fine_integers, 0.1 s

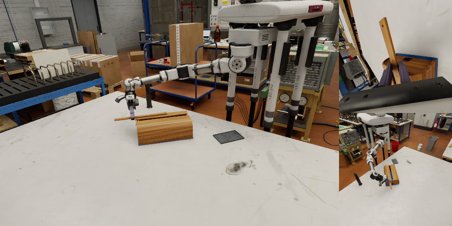R 822 -264 117, 30 69 -66, -27 -61 -75, 18. Base. Camera 1220 817 661, -47 -77 -42, -84 54 -5
82212,-26439,11680,-22531,4719,-2122,1820,0,0,0

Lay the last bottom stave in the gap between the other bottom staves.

82200,-26490,11760,-23693,4974,-1879,1812,0,0,0
